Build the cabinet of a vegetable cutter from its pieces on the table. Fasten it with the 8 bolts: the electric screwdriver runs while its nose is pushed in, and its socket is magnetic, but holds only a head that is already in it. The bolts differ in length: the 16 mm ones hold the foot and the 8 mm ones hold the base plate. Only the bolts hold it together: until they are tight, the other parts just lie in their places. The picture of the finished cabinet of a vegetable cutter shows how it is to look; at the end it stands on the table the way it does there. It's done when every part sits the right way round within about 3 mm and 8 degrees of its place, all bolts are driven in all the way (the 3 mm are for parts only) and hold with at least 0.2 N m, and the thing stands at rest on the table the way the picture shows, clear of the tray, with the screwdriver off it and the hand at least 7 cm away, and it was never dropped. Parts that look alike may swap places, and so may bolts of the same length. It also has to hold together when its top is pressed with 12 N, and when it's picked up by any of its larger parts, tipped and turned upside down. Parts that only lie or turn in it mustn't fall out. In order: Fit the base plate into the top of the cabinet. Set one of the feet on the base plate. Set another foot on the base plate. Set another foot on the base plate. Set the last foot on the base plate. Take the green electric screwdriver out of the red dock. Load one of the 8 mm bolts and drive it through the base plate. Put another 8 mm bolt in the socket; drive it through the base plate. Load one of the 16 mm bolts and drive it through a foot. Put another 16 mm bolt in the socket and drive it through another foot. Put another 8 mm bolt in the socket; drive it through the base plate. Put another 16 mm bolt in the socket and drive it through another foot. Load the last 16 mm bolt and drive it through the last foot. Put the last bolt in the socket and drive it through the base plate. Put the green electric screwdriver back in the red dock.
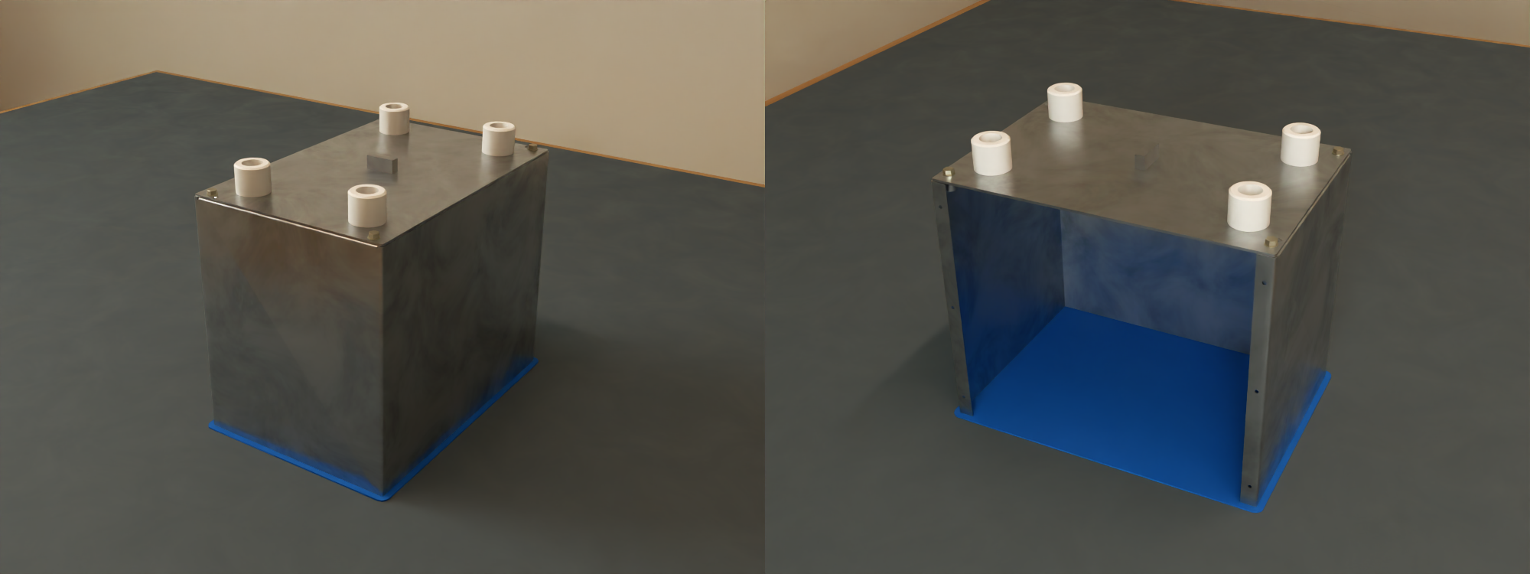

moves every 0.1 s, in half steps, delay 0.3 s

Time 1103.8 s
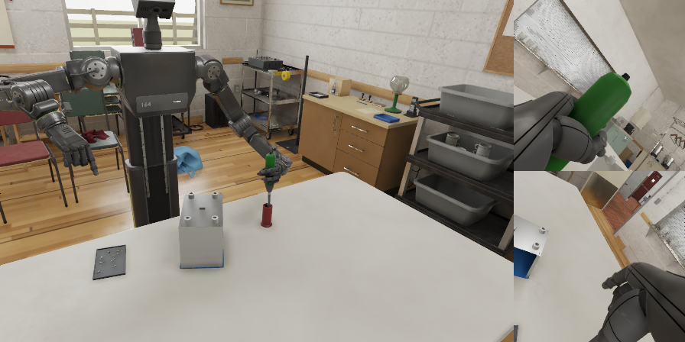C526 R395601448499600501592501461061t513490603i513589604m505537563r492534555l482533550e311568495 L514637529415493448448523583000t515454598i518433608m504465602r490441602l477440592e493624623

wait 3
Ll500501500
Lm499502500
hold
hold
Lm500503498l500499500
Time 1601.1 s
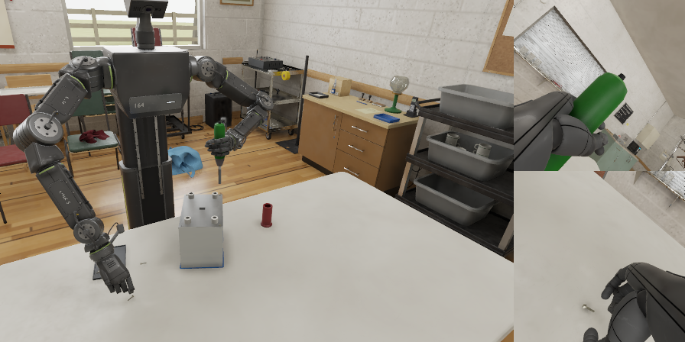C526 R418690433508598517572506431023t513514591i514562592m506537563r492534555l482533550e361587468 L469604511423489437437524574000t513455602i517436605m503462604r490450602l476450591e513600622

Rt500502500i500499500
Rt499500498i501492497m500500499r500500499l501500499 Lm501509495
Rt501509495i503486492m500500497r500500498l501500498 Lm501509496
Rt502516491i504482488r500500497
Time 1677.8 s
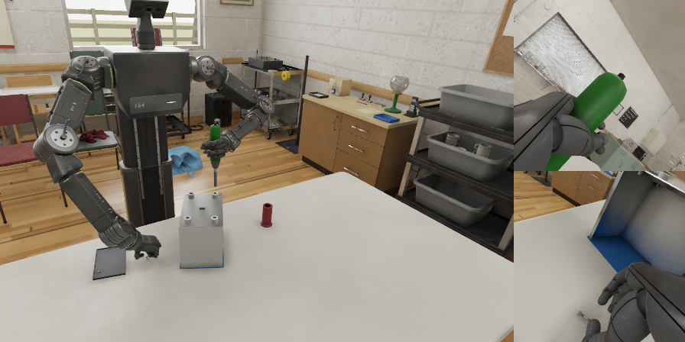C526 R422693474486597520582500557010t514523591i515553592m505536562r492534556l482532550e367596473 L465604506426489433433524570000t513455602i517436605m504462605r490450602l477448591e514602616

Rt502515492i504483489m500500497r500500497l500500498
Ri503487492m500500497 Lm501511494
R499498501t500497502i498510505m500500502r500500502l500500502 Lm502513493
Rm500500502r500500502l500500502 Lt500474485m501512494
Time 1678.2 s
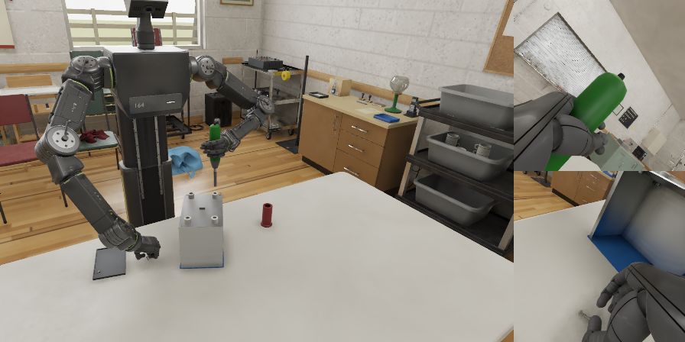C526 R422694474487597520582500557004t514525590i516547590m505536561r492534555l482533549e368597473 L465604507426489433433524570000t513455602i517436605m503462604r490450602l477448591e514602616

Rt499495503 Lm501511495
Rm500501501r500500501
Rt500499501 Lm501511494
Rm500500501 Lt500475486
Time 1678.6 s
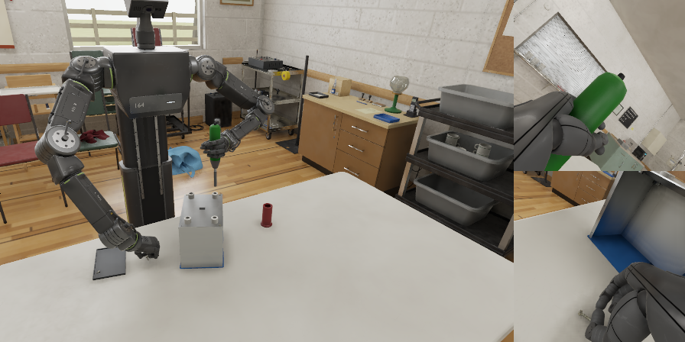C526 R422694474487597520582500557000t515532588i516545589m505536560r492534554l482533549e368596473 L465604507426489433433524570000t513455602i517436605m503462604r490450602l477448591e514602616

hold
hold
hold
Lt500474485
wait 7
Lt500475486
hold
hold
hold
Lt500474485
hold
hold
hold
hold
Lt500475486
hold
hold
hold
hold
Lt500474485
hold
hold
hold
Lt500475486
hold
hold
hold
hold
hold
Lt500474485
Ll500501500
hold
hold
Lt500475486
hold
hold
hold
hold
Lt500474485
hold
R499500501
R497504503
R494510506 Lt500475486
R493520510
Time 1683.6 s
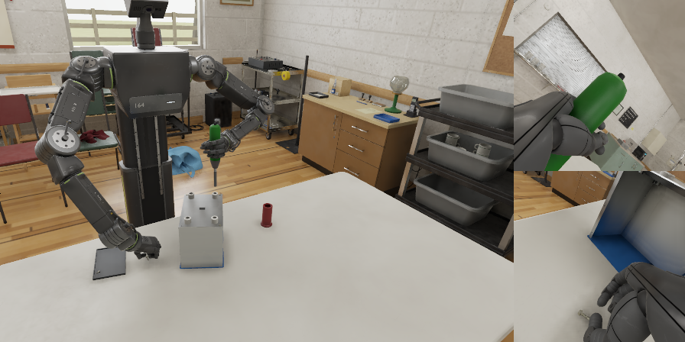C526 R422694474487597520582500557004t515528590i515552591m505536562r492534556l482533550e368596473 L465604507426489433433524570000t513455602i517436605m504462604r490450602l476449591e514602616

R493524510
R494524509
R497520503 Lt500474485
R496514501 Ll501501500
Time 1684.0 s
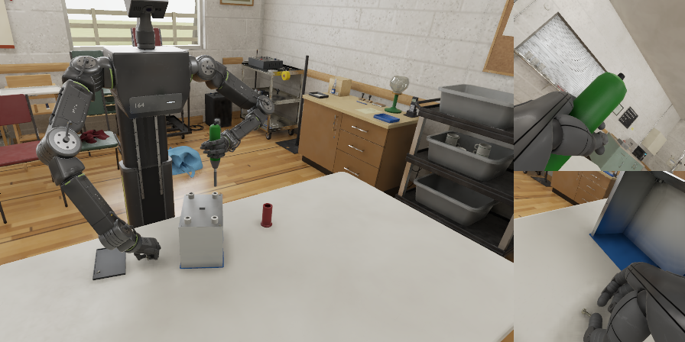C526 R421696474487597520582500557004t515528590i515552591m505536562r492534556l482533550e368598474 L465604507426489433433524570000t513455602i517436605m504462604r490450602l476449591e514602616

hold
hold
hold
hold
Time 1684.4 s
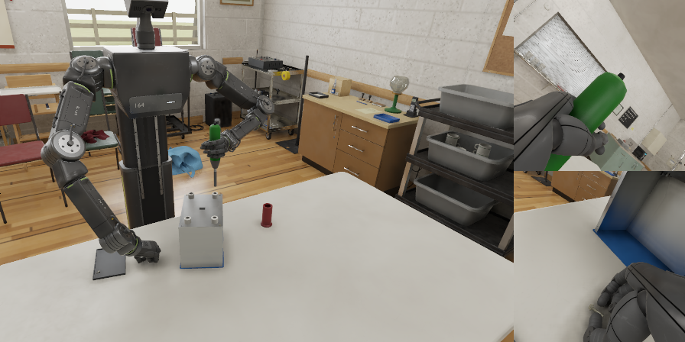C526 R421699475487597520583500557003t515528590i515552591m505536562r492534556l482533550e369601476 L465604507426489433433524570000t513455602i517436605m504462604r490450602l476449591e514602616

Rt499499501
hold
Ri500499501
Rt499499502
hold
hold
hold
hold
hold
hold
hold
Rt499498501
hold
hold
hold
hold
hold
Rt498498502
hold
Ri499500500
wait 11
Rt499497502
hold
Rt498497502
Ri500501500
hold
Rt498496502
hold
Rt499499501i500498500
Rt500502499i500497499m500500499r500500499
Rt501505498i501495498m500500497r500500497l500500498
Ri501495498l501500498
Rm500500497
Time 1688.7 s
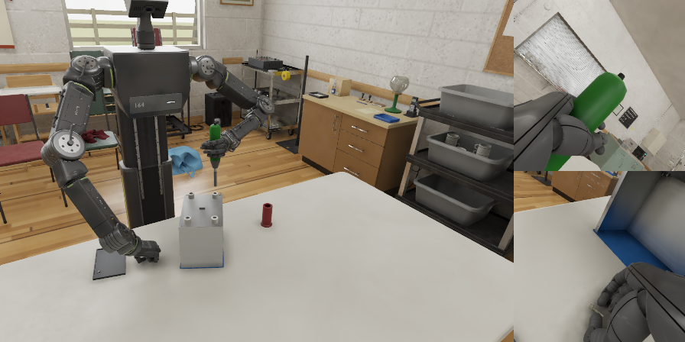C526 R421699475487597519583500557003t514528590i515552592m505536562r492534556l482533550e369601476 L465604507426489433433524570000t513455602i517436605m504462604r490450602l477449591e514602616

Rt500503499m500500497r500500498l501500498
Rt500503500i500498500r500500498
Rm500500497r500500498l500500498
Ri500498500r500500498l500500498
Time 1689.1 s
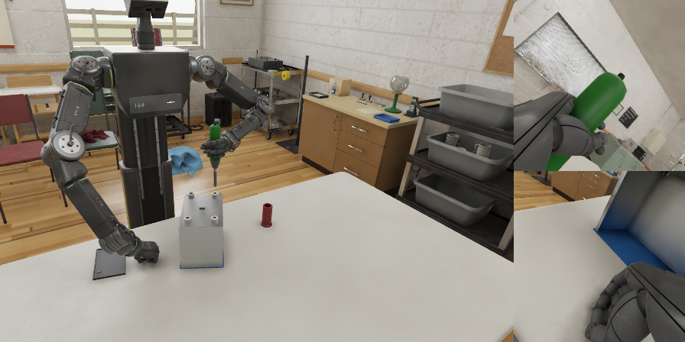C526 R421700474487597519583500556000t515532588i516546590m505536559r492534553l483533548e369601476 L465604506426489433433524570000t513455602i517436605m504462604r490450602l477449591e514602616

R499500501m500500498r500500498
Rt500502500m500501499r500501498l500501499
R499498501
R499496501
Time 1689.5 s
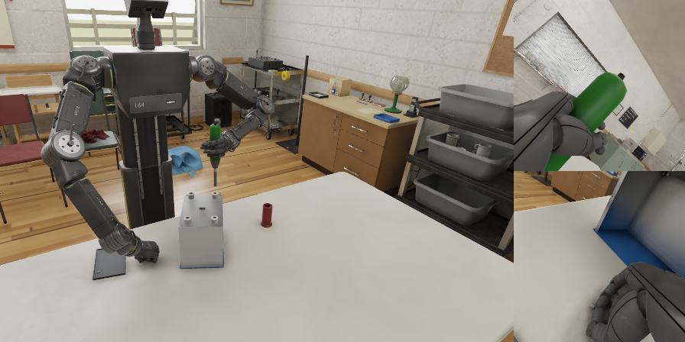C526 R421700475487597520582500557000t515534589i516545590m505536556r492534550l483533545e369601476 L465604507426489433433524570000t513455602i517436605m504462604r490450602l477449591e514602616

R497490503i500498499r499501500
R499482501t500503499i501497499l500501500
R499474501t500504498i501496498m500500499r499501499l500501499
R500470500
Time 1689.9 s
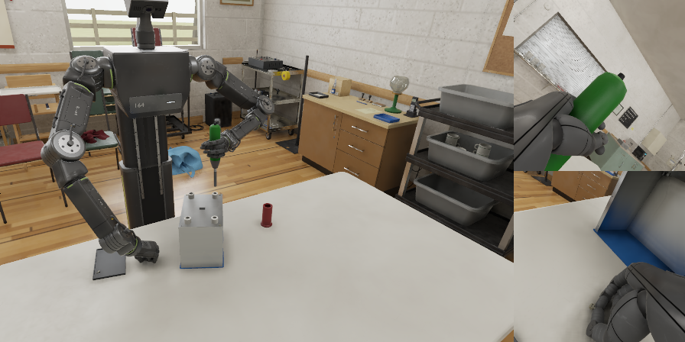C526 R421700475487597520582500557000t515534589i516545591m505537555r492534549l482534545e369601476 L465604507426489433433524570000t513455602i517436605m504462604r490450602l477449591e514602616

R499474501m500500498r500501498
R499480501l500500499
hold
hold
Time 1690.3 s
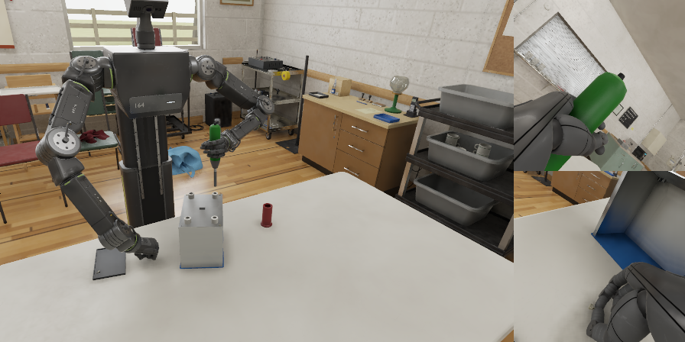C526 R421696475487597519583500556000t515534589i516545591m505537554r491535548l482535544e367598474 L465604507426489433433524570000t513455602i517436605m504462604r490450602l477449591e514602616

Rm500501500
hold
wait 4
R499496501501500499500
R499494501503502500500
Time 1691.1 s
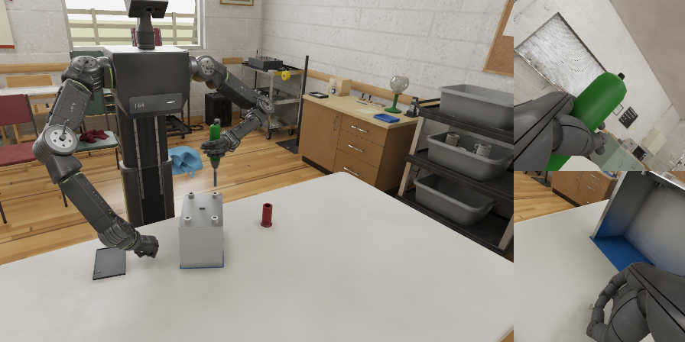C526 R421694475487597520582500557000t515534589i516545591m505538553r491536547l482535543e366596473 L465604507426489433433524570000t513455602i517436605m504462604r490450602l477449591e514602616

R499488501507506499500
R497482500511512500500
R496476499518520498500t501504498
R494470497525526500500
R491468497531530500500
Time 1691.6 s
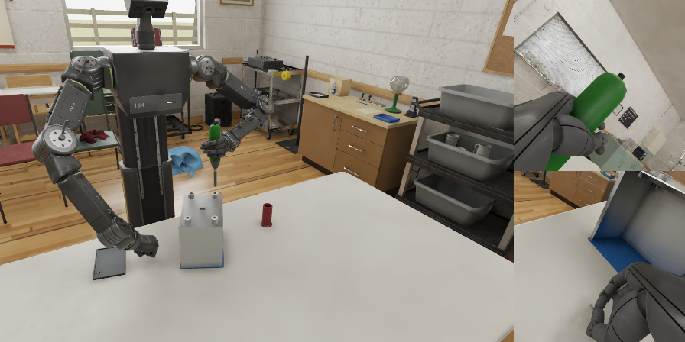C526 R421693475487597522583498555000t515534589i516545591m505538553r491536547l482535543e366596473 L465604507426489433433524570000t513455602i517436605m504462604r490450602l477449591e514602616

R489466497534532500500
R487464499535534498500
R486460500535536498500
R486458500535536498500
